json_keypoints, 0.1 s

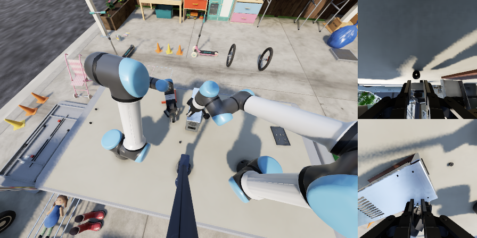R 317 8 196, 13 22 -97, -86 50 0, 14. L 339 133 40, -75 -28 -60, 35 -94 0, 25. Camera -95 12 846, 48 9 -87, 18 -98 0
{"right": {"points": [301.5, -18.8, 311.7, 332.0, -0.4, 195.9, 302.5, 16.8, 195.8]}, "left": {"points": [428.5, 166.5, 111.9, 346.9, 111.4, 39.6, 330.9, 153.9, 39.6]}}

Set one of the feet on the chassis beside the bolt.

{"right": {"points": [301.7, -18.9, 311.8, 332.2, -0.3, 195.9, 302.6, 16.8, 195.9]}, "left": {"points": [431.5, 168.3, 103.8, 347.9, 112.6, 34.2, 331.9, 155.1, 34.4]}}
